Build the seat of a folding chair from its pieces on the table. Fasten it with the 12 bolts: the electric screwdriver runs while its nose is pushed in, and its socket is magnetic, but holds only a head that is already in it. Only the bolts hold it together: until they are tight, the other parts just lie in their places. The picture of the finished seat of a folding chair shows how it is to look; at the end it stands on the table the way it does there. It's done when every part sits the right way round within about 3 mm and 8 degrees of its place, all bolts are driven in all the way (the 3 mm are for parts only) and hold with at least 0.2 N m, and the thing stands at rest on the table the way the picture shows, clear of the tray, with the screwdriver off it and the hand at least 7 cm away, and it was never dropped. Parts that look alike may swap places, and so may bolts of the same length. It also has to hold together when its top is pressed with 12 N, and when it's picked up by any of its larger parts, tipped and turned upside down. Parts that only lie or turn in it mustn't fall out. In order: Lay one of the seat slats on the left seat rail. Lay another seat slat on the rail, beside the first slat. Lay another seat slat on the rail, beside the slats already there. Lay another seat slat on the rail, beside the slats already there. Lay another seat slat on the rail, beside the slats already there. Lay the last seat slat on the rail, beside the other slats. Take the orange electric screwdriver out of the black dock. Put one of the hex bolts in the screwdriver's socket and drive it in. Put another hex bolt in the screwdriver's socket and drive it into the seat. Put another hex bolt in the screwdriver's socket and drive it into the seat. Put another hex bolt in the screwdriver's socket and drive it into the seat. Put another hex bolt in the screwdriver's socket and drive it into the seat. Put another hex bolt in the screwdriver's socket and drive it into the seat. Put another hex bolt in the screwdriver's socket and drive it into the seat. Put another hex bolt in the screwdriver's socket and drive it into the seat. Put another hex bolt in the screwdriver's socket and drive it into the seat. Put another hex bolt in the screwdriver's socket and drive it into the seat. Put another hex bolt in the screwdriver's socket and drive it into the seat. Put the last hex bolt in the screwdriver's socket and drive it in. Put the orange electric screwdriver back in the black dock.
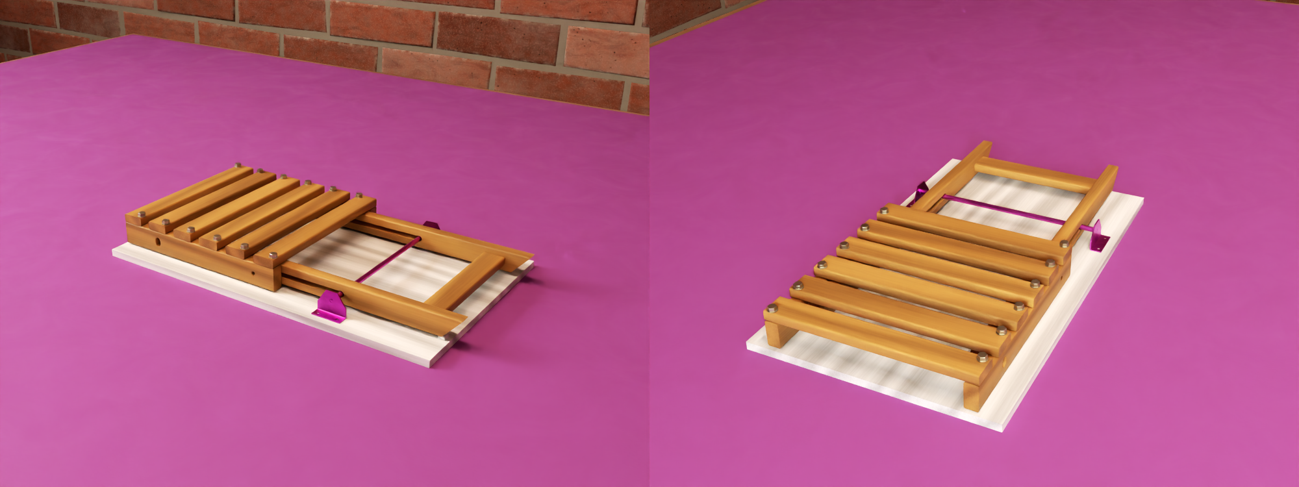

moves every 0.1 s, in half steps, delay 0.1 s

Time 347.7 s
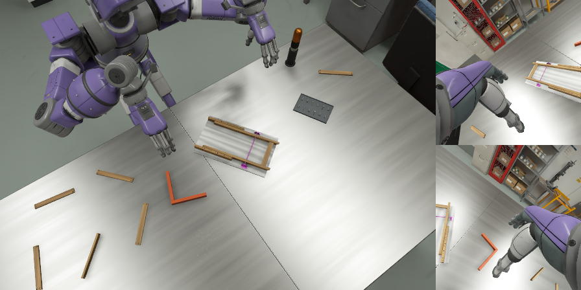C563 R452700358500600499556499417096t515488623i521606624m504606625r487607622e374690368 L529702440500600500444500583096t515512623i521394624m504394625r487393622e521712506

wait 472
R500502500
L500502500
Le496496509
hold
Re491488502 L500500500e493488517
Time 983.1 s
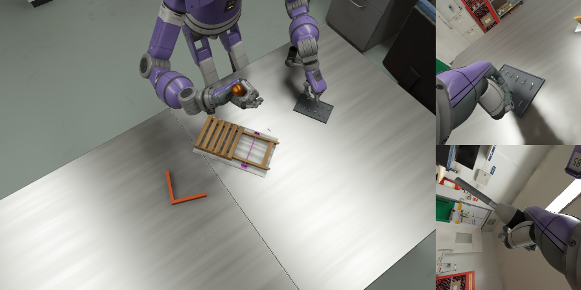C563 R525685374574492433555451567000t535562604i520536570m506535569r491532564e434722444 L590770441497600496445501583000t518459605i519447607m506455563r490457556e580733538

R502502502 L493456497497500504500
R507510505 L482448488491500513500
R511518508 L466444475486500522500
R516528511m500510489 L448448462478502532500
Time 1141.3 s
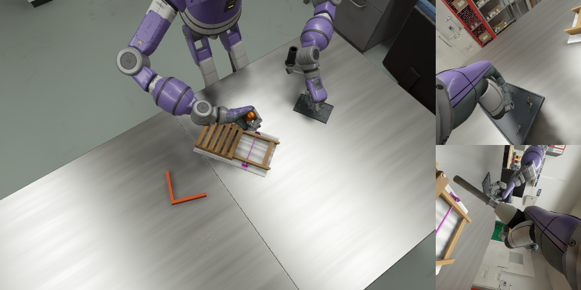C563 R531738382571539442567486573000t535563603i520536570m505536569r491532564e422700429 L590772429502599488456512589000t518459605i519446607m506455565r490457557e605715526

Rm500509487r499512490 Lm500500498r500500499
hold
hold
Lr500499499
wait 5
Rm501509488
hold
hold
hold
R500494502 L500494500
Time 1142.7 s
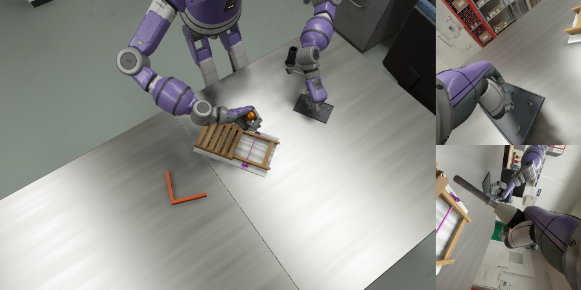C563 R531738382571539442567486573000t535563603i520537570m506536569r491532564e422700429 L590772429502599488456512589000t518459605i519446607m506455563r490456555e605715526

R500486502i501509487 L502482500i501505497
R502476502501500496500m500509487 L500466500500500502500
R503468505500500490500 L494454497499500506500
R505462507499498484500t499503499 L483446491497500516500
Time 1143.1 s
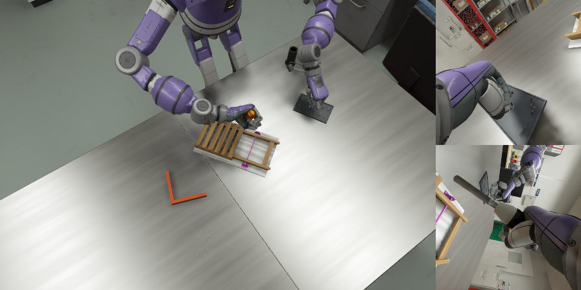C563 R532733383573535442566483573000t535563603i520537570m506536569r491532564e421699430 L589765428500599487455512589000t518459605i519446607m506455563r490456555e606713527

R509456506498498477500t499503498 L470444486493500525500
R511454504497498471500t499504498 L455446479489502539500t501495497e513486498
R511456506498496469500m499509487 L440454474486502552500
R511456506498496467500 L429462468482502562500
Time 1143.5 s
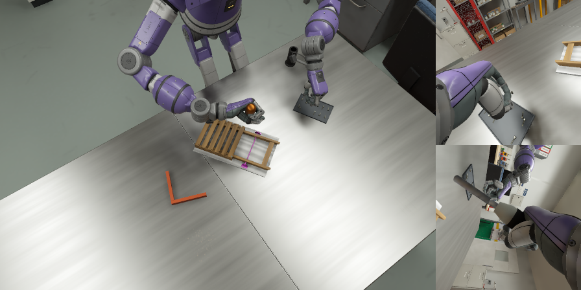C563 R534723384580518443560471575000t535563603i520537570m505536569r491532564e422706434 L577754423470593479454505588000t518459605i519447607m506455563r490456555e608711526

R511456504496498467500t498505497 L419476464481502566500
R514460503496498467500 L420488462481502566500
R516460501498498467500i501509486 L416496460481504568500
R518464503498498467500t499502499 L422502463482504562500e475522481
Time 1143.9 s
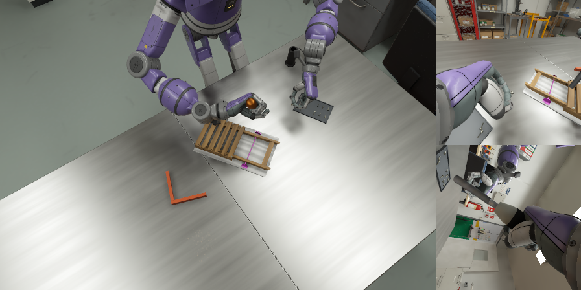C563 R537715385583500444551461577000t535564603i520537570m505536569r491532564e428715439 L561751416435570471455495589000t518459605i519447607m506455563r490456555e604716524

R517470507498498469500 L433504469484502554500
R517482509497498475500 L446504475488500542500
R517494509497498481500 L461502482492500531500
R516508511500500488500t499503498 L478500490494500519500
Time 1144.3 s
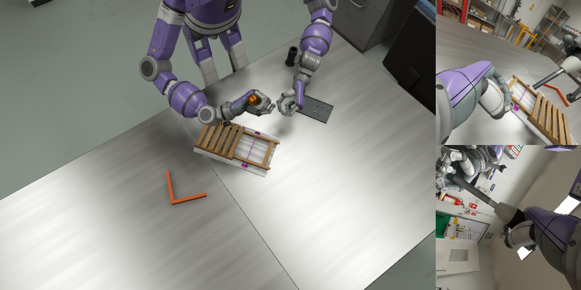C563 R540710386582483446542455578000t535563603i519537570m505536569r491532564e437723442 L549750411417544467458489590000t518459605i519447607m506455563r490456555e600718520

R518518512501500494500t499504498m500510488 L493500495
R516520511500500498500t499504497
R513516509
R507510503t499505497
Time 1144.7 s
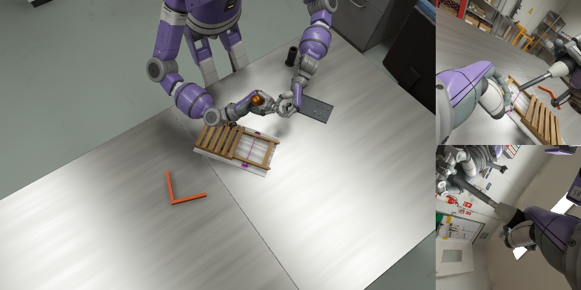C563 R543714389581480446541453579000t535564602i520537570m505536569r491532564e441726445 L548750410415540466459489590000t518459605i519447607m506455563r490456555e600718519

R502504500
Rt499505497i502509486m501509487
R500500498
hold
Rt499502499
